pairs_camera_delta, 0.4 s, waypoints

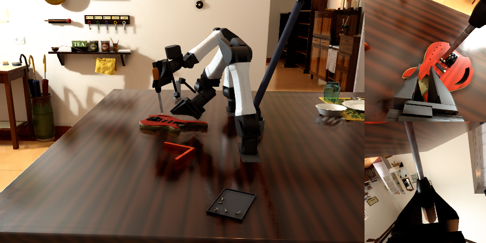R -113 -158 1625, -49 40 -77, 85 2 -53, 27. L -39 -45 1623, -76 65 0, -22 -26 94, 24. Camera 1262, 1 -96 -28

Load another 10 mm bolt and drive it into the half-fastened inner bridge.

R: position x=+9 y=+4 z=+14 rotation rx=+2.1 ry=+9.2 rz=+10.1 grip=-10 | L: position x=+0 y=+0 z=+0
